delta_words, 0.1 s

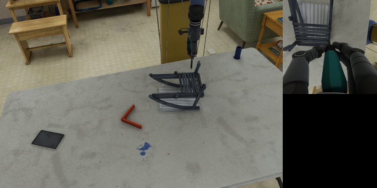R 237 772 1196, -1 100 4, 3 -4 100, 18, tips 0 -23 176, 15 16 177, -15 18 178. Base. Camera 1038, -5 66 75, 100 7 0

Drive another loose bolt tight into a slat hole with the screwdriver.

R up 1 close 15t500520492i500484493m500482493 B500500500
